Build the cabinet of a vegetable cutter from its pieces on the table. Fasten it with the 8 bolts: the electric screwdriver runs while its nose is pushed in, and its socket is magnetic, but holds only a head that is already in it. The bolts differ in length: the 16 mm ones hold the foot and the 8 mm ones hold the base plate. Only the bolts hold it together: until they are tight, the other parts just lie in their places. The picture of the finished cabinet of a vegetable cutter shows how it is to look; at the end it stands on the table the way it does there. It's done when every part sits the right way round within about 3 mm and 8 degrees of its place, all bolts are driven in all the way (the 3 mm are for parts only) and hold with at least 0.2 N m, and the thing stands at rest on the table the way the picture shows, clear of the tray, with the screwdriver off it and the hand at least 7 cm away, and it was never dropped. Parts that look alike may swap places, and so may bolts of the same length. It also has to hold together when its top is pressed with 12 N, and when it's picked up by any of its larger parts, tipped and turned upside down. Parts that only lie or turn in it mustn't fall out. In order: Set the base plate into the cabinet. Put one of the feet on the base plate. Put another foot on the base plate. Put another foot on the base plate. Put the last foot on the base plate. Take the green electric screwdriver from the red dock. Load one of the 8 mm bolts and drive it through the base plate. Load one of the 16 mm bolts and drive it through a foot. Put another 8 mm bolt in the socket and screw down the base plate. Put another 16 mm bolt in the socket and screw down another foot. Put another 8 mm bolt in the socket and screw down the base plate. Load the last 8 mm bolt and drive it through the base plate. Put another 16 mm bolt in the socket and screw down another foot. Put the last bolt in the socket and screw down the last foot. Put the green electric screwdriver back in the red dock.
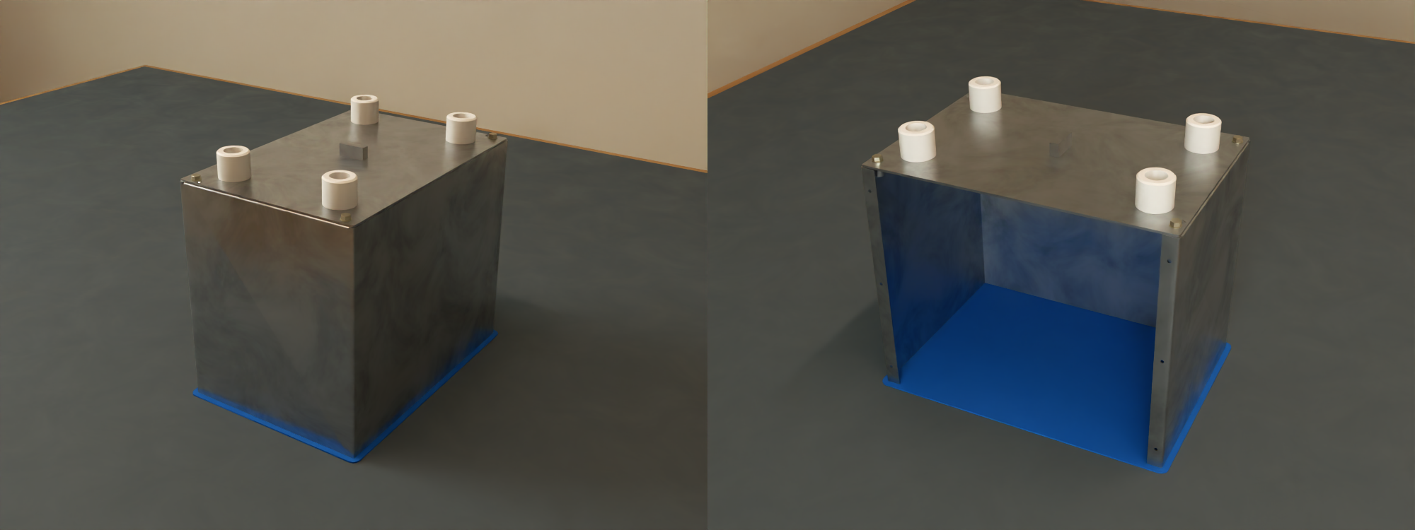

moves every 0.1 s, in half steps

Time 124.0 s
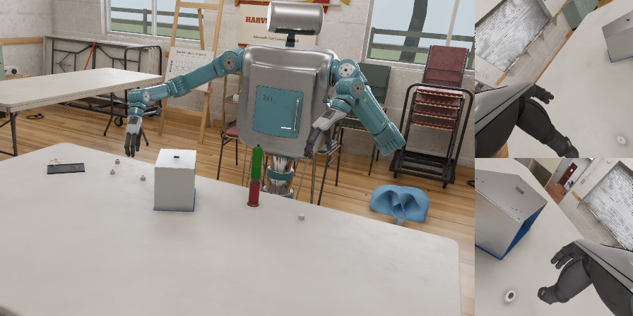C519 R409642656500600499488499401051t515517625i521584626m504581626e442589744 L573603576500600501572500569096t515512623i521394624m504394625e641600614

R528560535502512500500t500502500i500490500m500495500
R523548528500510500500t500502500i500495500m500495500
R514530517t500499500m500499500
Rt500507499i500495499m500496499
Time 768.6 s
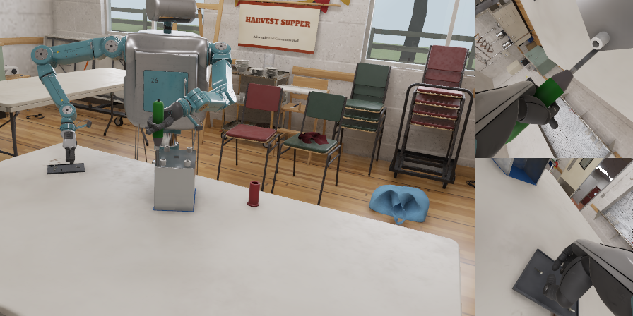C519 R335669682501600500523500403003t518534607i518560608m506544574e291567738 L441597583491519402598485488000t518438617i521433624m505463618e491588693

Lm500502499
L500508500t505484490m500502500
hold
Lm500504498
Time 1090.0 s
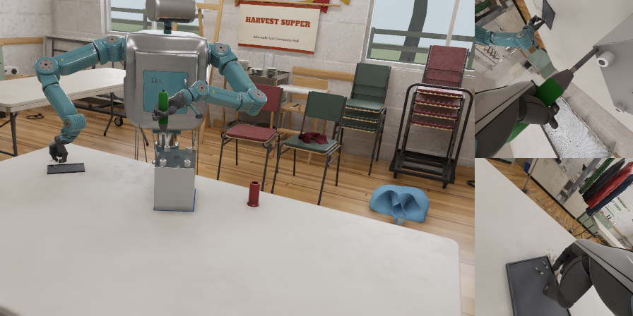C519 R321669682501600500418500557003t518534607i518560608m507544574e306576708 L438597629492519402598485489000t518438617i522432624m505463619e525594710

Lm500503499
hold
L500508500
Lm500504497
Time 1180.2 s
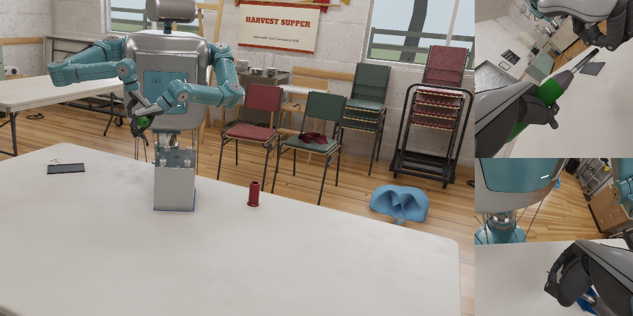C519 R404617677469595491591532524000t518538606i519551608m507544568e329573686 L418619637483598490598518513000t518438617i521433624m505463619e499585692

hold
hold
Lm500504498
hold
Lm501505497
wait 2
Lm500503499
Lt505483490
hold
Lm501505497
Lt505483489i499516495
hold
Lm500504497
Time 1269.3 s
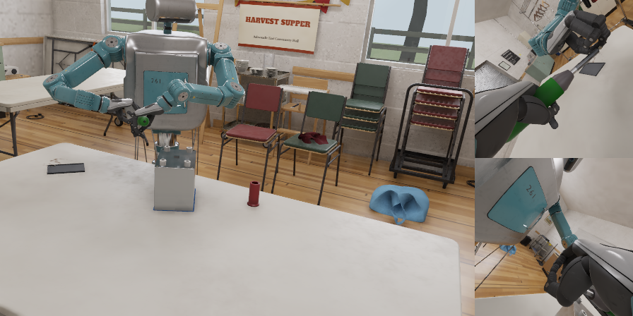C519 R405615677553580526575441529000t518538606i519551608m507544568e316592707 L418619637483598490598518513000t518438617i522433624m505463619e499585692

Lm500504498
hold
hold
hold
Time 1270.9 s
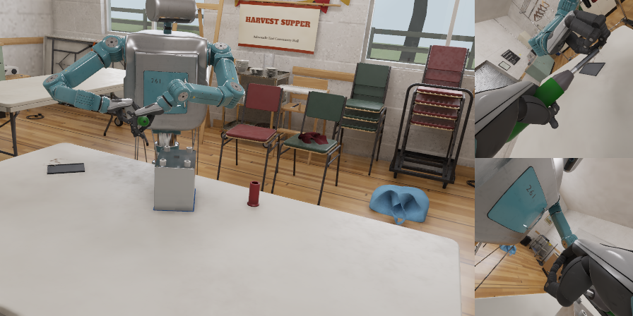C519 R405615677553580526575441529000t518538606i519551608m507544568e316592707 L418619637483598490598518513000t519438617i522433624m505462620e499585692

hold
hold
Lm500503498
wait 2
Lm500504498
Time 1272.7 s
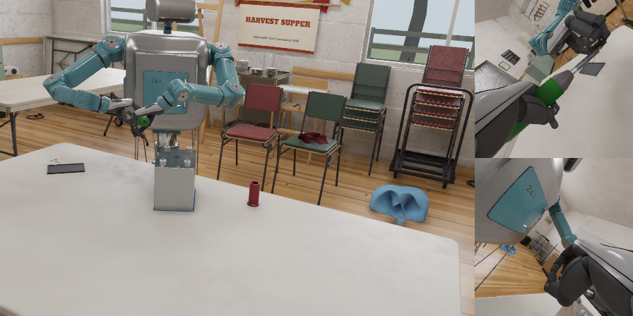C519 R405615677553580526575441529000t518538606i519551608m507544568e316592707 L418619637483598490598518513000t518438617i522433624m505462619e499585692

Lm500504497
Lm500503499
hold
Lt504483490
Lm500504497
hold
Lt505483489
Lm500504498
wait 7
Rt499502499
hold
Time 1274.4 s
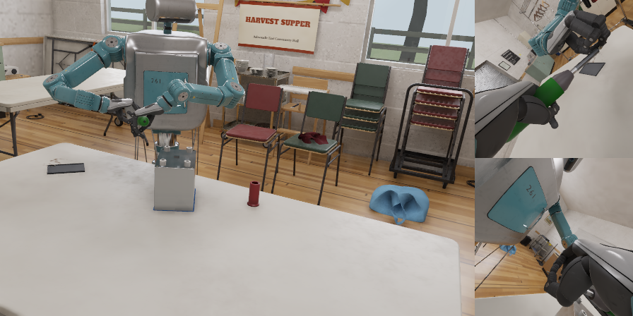C519 R405615677553580526575441529000t518538606i519551608m507544568e316592707 L418619637483598490598518513000t519438617i522432624m505462620e499585692

hold
hold
hold
L498498502
L497498506
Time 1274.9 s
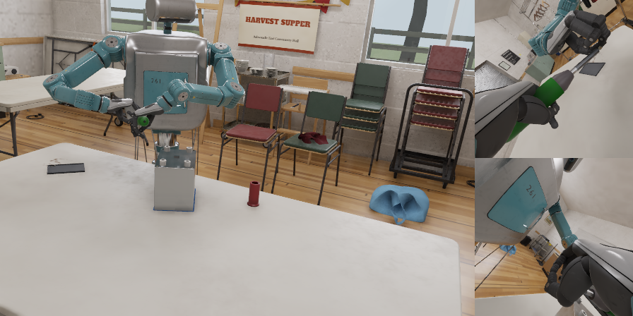C519 R405615677553580526575441529000t518538606i519551608m507544568e316592707 L418619637483598490598518513000t519438617i522432624m505462620e499585692

L497500508
L499500506
L499500506
hold
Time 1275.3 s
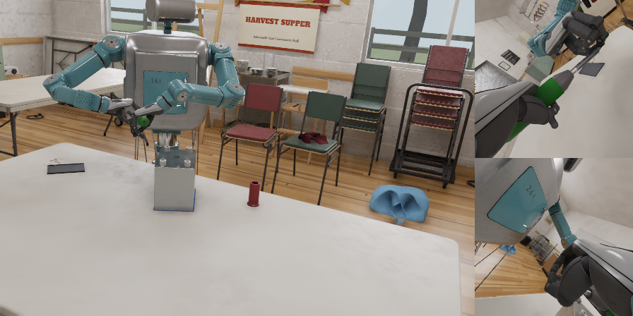C519 R405615677553580526575441529000t518538606i519551608m507544568e316592707 L417619638483598490598518513000t519438617i522432624m505462620e500585692

hold
L500498502
L500496502
hold
L498496502
hold
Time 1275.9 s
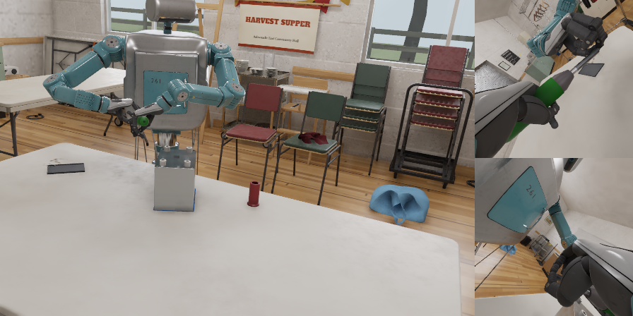C519 R405615677553580526575441529000t518538606i519551608m507544568e316592707 L417619639483598490598518513000t519438617i522432624m505462620e500585693

hold
Rt501502499 L498500500
hold
L502500502
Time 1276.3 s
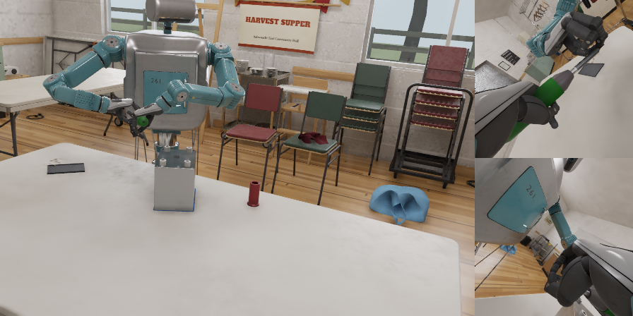C519 R405615677553580526575441529000t518538606i519551608m507544568e316592707 L417620639483598490598518513000t519438617i522432624m505462620e499585693

hold
L502496504
R500498500
L500494502m500504498
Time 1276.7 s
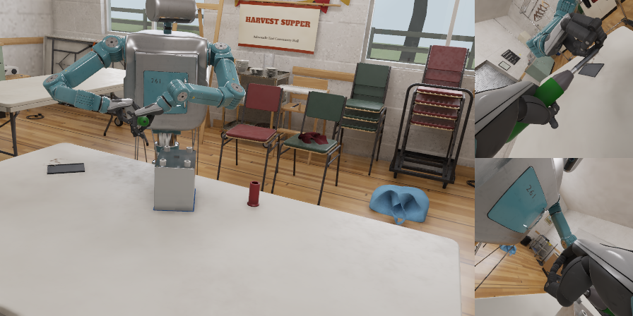C519 R406615677553580526575441529000t518538606i519551608m507544568e316592707 L417619639483598490597518513000t519438617i522432624m505462619e500586693

L498496500
R500502500
L498498500
Ri500498498 L498500500
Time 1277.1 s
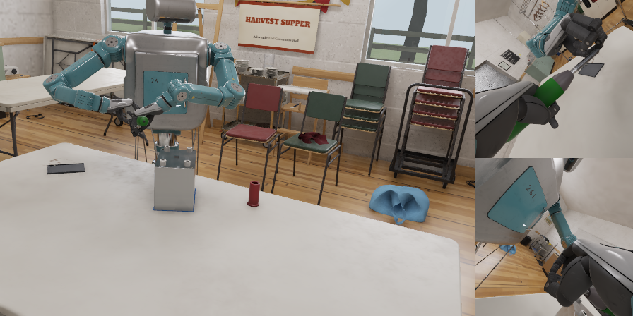C519 R405616677553580526575441529000t518538606i519551608m507544568e316592707 L417619639483598490598518513000t519438617i522432624m505462620e500585693

hold
L500500502
L502498504
hold
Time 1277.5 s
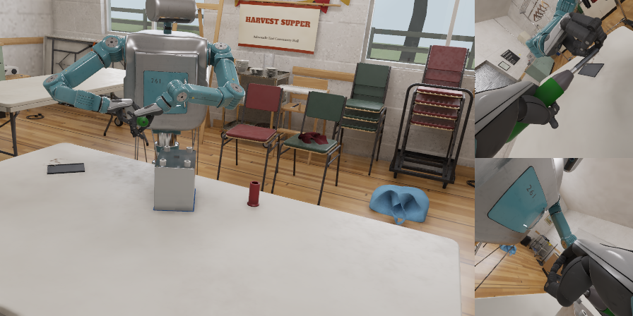C519 R405616677553580526575441529000t518538606i519551608m507544568e316592707 L417620639483598490597518513000t519438617i522432624m505462620e500586693

L500496500
L500496498
L502494496
L503494494
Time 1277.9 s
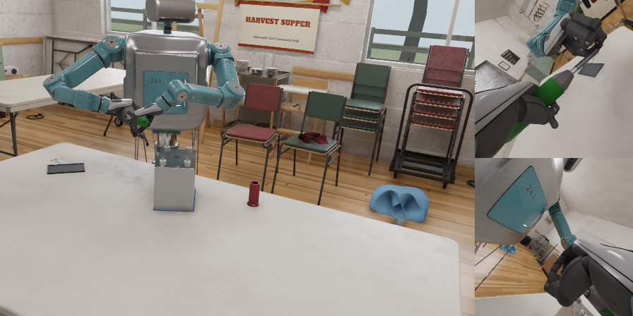C519 R406616677553580526575441529000t518538606i519551608m507544568e316592707 L417620639483598490598518513000t519438617i522432624m505462620e500586693

L505494491
L505494489
L503494492
L501494494
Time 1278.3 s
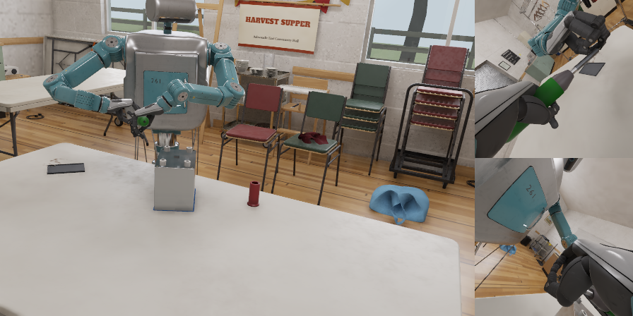C519 R406616677553580526575441529000t518538606i519551608m507544568e316592707 L418619637483598490598518513000t519438617i522432624m505462620e499585692

hold
R500498500
Rt500501500
Lt504483490
hold
Lt504483489
hold
hold
hold
hold
hold
hold
hold
hold
hold
hold
Rt499501500
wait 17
Rt500501500
hold
hold
hold
hold
hold
hold
hold
hold
hold
Lm501505497
hold
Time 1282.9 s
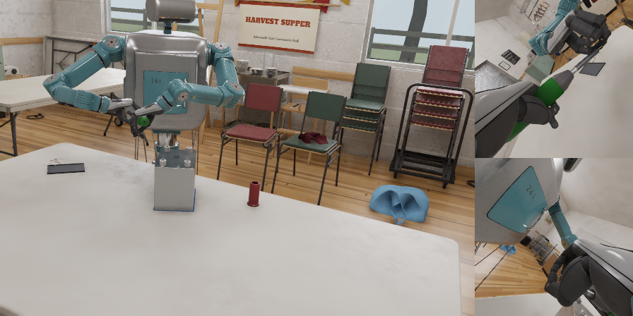C519 R406615677553580526575441529000t518539606i519551608m507544568e316592707 L418619637483598490597518513000t518437617i522432624m505462620e499585692

hold
Lm500504498
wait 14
Lt505484490
hold
hold
hold
hold
hold
hold
hold
hold
hold
hold
hold
Lm501505497
hold
hold
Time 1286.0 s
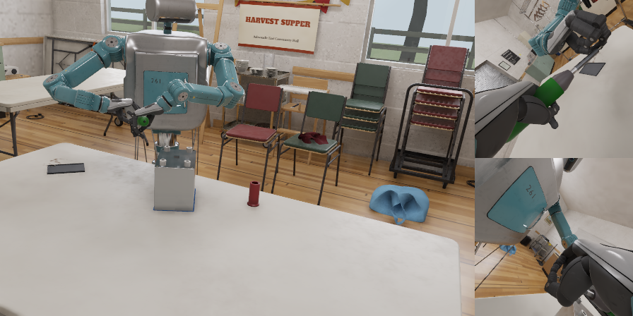C519 R406615677553580526575441529000t518539606i519551608m507544568e316592707 L418619637483598490597518513000t518438617i522433624m505462620e499585692

Lm500504498
hold
hold
Lm501505497
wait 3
Lm500504498
hold
hold
Lm501505497
hold
hold
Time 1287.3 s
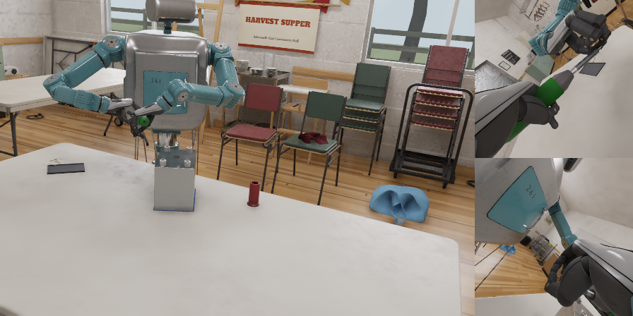C519 R406615677553580526575441529000t518539606i519551608m507544568e316592707 L418619637483598490597518513000t518438617i522433624m505462620e499585692

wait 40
Lm501505497
hold
hold
hold
hold
hold
hold
hold
hold
hold
hold
hold
hold
hold
Rt501501500
hold
hold
hold
Rt500501500
hold
hold
hold
hold
hold
hold
hold
hold
hold
hold
hold
Li498517494
hold
hold
hold
hold
hold
hold
hold
hold
hold
hold
hold
hold
hold
hold
hold
hold
hold
hold
Rt499501499
hold
Rt499501500
hold
hold
hold
hold
hold
hold
hold
hold
hold
R500502502t500501500 L500498500
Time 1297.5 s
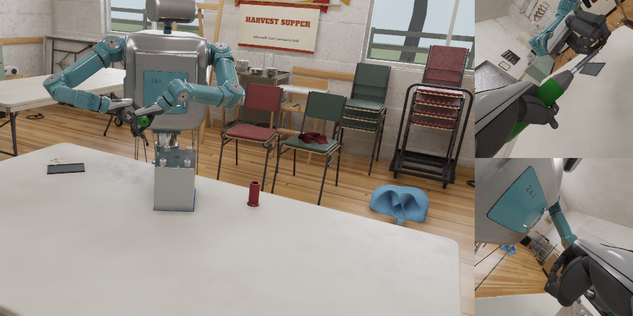C519 R406615677553580526575441529000t518539606i519551608m507544568e316592707 L418619637483598490598518513000t518438617i521432624m505462620e499585692

R489508511498494500500i500499499 L505494487
R473518525496488500500t500499500i500501500 L511490471
R454528523492480503500t500496500i499506501m500500502 L517478458498500500500
R443536512488470503500t500493501i499509501 L521466455494500499500
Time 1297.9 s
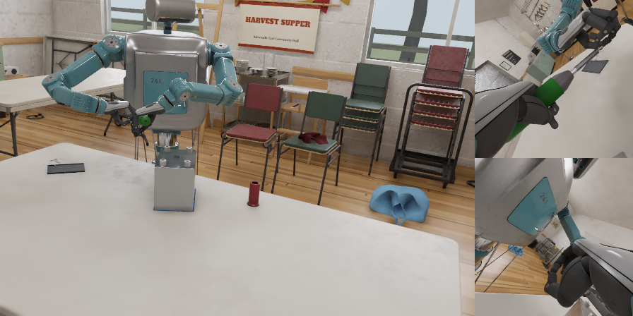C519 R398620681549582528572443540000t518537606i519554608m507544569e314591709 L420616630483598489598519512000t518438617i521432624m505462620e497582690

R438538503488464503500t500496500m500499503 L528446459486502498500
R438538501488464503500m500499503 L532428466479504494500
R438538501487464506500m499500502 L535418474475504493500e531456493
R436538501485462506500m499501503 L536416476473504493500
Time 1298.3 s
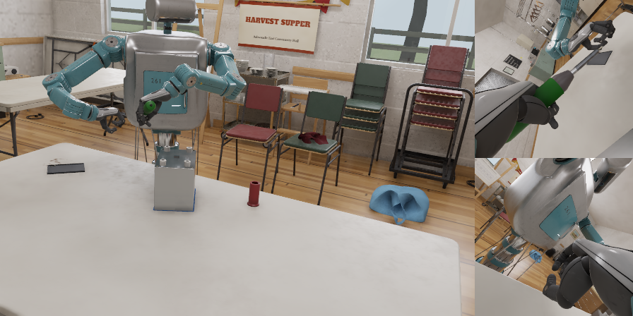C519 R384628682539586532560450562003t518534606i518560608m506543572e315591706 L427601622486595474598516507000t518438617i521432624m505462620e500575688

R436538501487462506500m500501502 L538422476469504493500
R438538501487464506500 L541428473467504492500
R438538503487464506500 L543442473467506492500
R438538505487462506500e498482486 L543452471467506492500
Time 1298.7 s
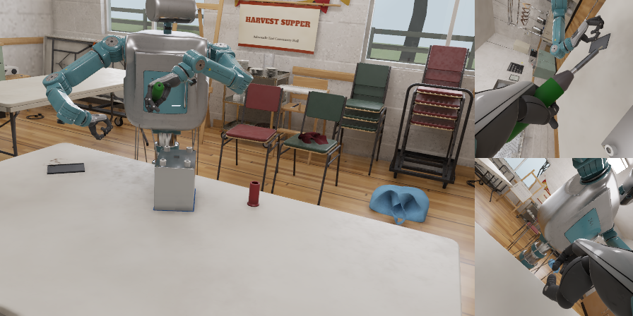C519 R371637682528590532542458581003t518534606i518560608m507544574e317590704 L436587615490587451599512499000t518438617i521432624m505462620e507569688

R438540503487462506500e496472484 L543468471467504492500
R438540503484464504500e494470487 L541478471467504492500
R438538503484464504500e493470489 L543492471467506492500
R436538503487464506500e493472489 L543500471467506492500
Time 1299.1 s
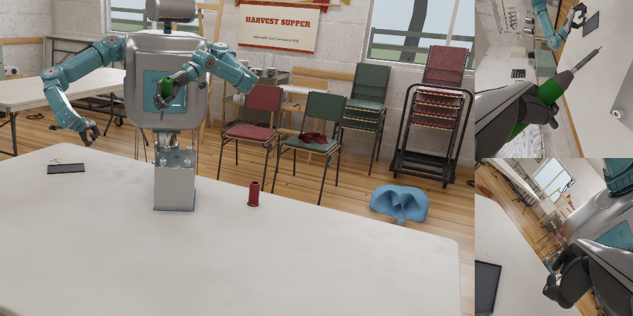C519 R357646683518594528519468593003t518534606i518560608m507544574e315584702 L445583608492572431600505494000t518438617i521432624m505462620e513569691

R436538501487464506500 L543508471469506491500
R436540503486464504500 L541508469467506492500
R436540505486464504500 L541510471467504492500
R436540505487464506500 L541510471467504492500
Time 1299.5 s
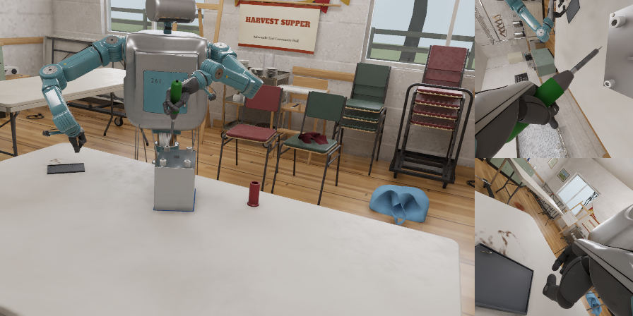C519 R342654683508597523494478597003t518534606i518560608m507544574e314582702 L454585601493553416599497490000t518438617i521432624m505462620e518573694

R436538505485464506500 L543508471467506492500
R434538507484464504500 L543506469467506492500
R434538505486464504500 L543498469467506492500
R436538505487464506500 L543492469467504492500
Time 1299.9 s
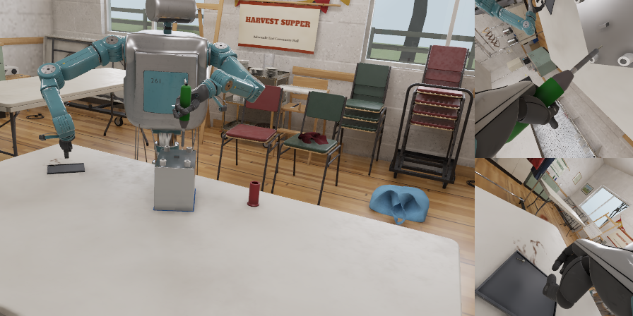C519 R328663684501599514469487594003t518534606i518560608m507544574e310581705 L463585593491531405598488487000t518438617i521432624m505462620e520578697

R440534505487466506500 L535500474473504495500
R448530504488470503500 L522516483483502496500
R464522504492480503500 L511518493492500497500
hold
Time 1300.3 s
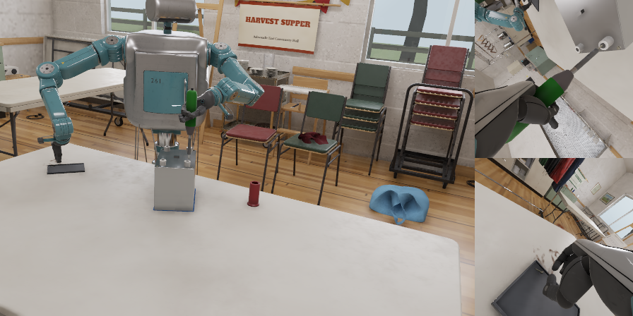C519 R319668684497600507453493588003t518534606i518560608m507544574e307581709 L467587590491519402598484488000t518438617i521432624m505462620e520582699

hold
hold
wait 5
Lm500504497
hold
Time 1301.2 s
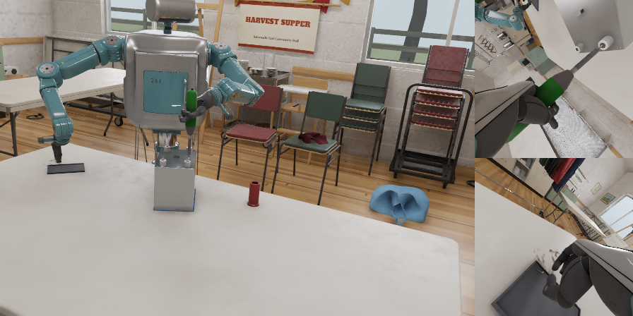C519 R319669685496600506452493588003t518534606i518560608m507544574e307581709 L467587590491519402598484488000t518438617i521432624m505463619e520582699

hold
Lm501505497
hold
hold
Lm500504498
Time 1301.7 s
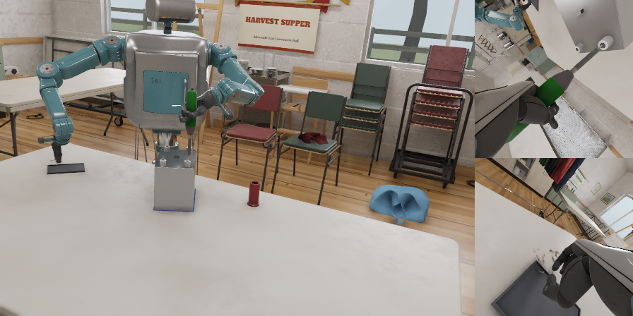C519 R319669685496600506452493588003t518534606i518560608m507544574e307581709 L467587590491519402598484488000t518438617i521432624m505463619e520582699

Lm500503498
hold
Lt504484490m500504497
hold
Li500517494
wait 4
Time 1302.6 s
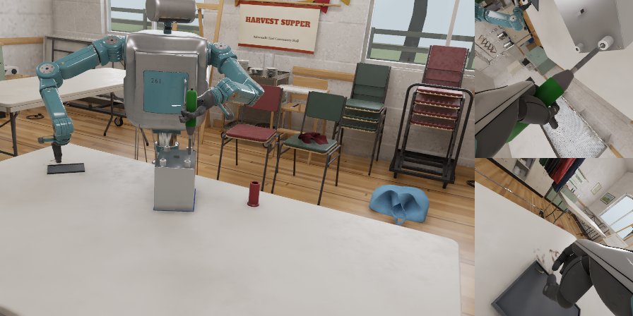C519 R319669685496600506452493588003t518534606i518560608m507544574e307581709 L467587590491519402598484488000t518438617i522433624m505463619e520582699

Lm500504499
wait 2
Lm501505497
Lm501506496
hold
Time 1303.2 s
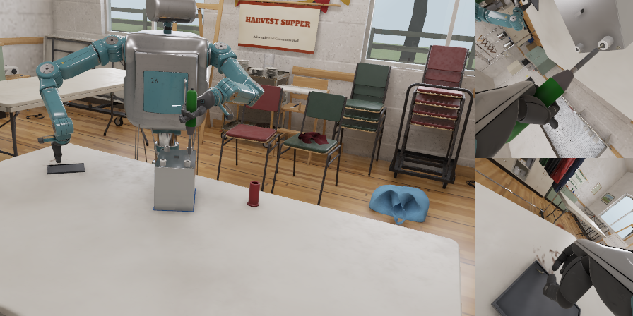C519 R319669685496600506452493588003t518534606i518560608m507544574e307581709 L467587590491519402598484488000t518438617i522433624m505462620e520582699

Lm500504498
Lm500503499
Lm500503498
Lm501505497
L500500500m501505496
L494506497
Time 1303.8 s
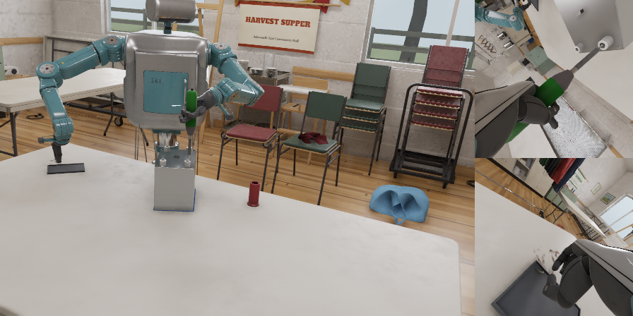C519 R319669685496600506452493588003t518534606i518560608m507544574e307581709 L467587590491519402598484488000t518438617i522433624m505463619e520582699

L489512493m500503498
L491516493
L498514496
Lm500504498
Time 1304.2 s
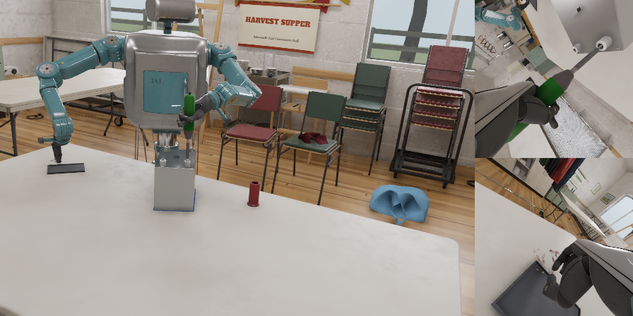C519 R319669685496600506452493588003t518534606i518560608m507544574e307581709 L466590588491519402598484488000t518438617i522433624m505462619e517583698

L500500502
hold
R498500500
Lm501505497
hold
